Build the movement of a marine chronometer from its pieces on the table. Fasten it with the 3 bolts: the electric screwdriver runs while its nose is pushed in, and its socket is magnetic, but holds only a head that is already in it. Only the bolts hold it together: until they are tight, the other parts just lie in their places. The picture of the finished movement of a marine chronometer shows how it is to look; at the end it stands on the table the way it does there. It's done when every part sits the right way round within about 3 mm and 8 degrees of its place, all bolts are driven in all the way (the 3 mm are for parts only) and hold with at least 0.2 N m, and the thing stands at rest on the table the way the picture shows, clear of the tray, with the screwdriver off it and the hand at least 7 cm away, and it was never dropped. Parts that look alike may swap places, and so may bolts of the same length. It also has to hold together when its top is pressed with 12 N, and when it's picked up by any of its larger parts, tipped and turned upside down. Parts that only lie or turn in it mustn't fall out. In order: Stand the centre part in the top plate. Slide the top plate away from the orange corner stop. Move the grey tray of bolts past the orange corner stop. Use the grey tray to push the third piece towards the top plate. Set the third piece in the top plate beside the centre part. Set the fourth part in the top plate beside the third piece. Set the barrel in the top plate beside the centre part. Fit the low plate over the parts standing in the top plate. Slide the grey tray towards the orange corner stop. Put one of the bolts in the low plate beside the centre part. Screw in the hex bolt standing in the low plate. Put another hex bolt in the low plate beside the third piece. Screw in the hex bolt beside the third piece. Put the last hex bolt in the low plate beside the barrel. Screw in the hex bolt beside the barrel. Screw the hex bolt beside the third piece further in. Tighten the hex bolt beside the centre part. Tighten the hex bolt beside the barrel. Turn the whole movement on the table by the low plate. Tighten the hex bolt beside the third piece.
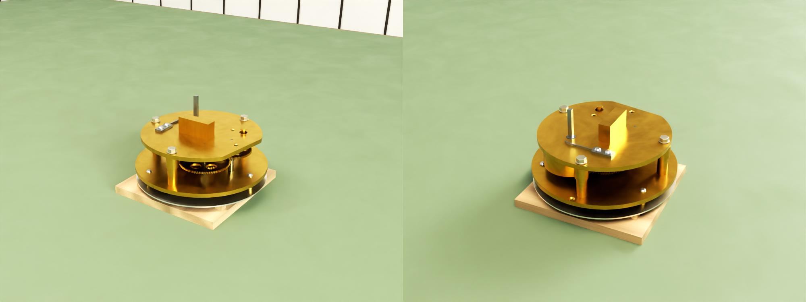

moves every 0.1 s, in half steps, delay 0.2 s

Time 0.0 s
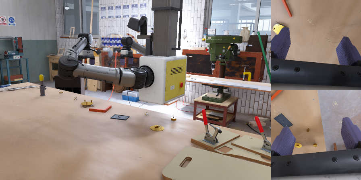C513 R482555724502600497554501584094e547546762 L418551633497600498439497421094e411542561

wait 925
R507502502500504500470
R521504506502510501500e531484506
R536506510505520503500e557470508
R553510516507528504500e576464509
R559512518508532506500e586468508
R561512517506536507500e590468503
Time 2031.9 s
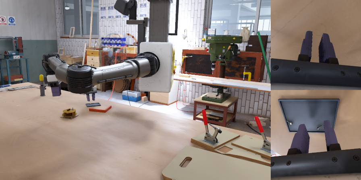C513 R414630721506600495417502444032e485560739 L396578550508600497511497401017e443544488

R499512498498476501495
R500514500498482501500
R501516502498490501500
R501518502
R500516500
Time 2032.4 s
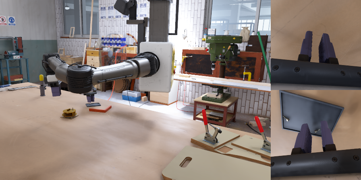C513 R413633722508600493433500425022e483561737 L396578550508600497511497401017e443544488

hold
R500502500
hold
hold
hold
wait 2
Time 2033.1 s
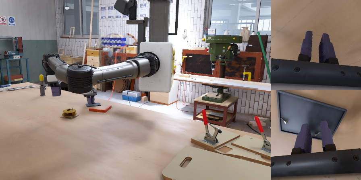C513 R413636722507599493435500424022e483563737 L396578550507600498511497401017e443544488

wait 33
R500500500500500500497
R500502500
R500506500500500500507
R500508500
R500506500
R500506500
R500506500
R500506500
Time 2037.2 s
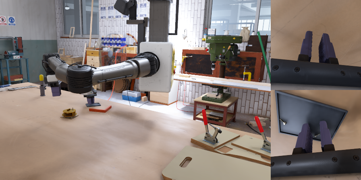C513 R413637722507599493435500424019e483564736 L396578550508600497511497401017e443544488

hold
hold
R500500500500500500481
hold
hold
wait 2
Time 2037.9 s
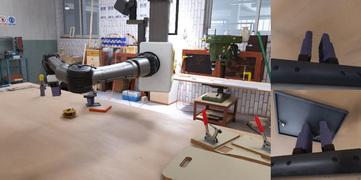C513 R413638722508599493435500424019e483564736 L396578550508600498511497401017e443544488

hold
R500498500
R502494499
R504490499
R508490499
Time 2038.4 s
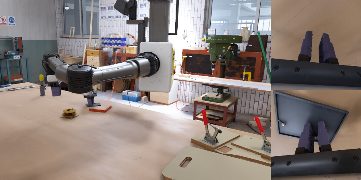C513 R413638722508599493435500424013e483564736 L396578550508600497511497401017e443544488

R513494502
R517498500
R518502502
R513506502
R506506500
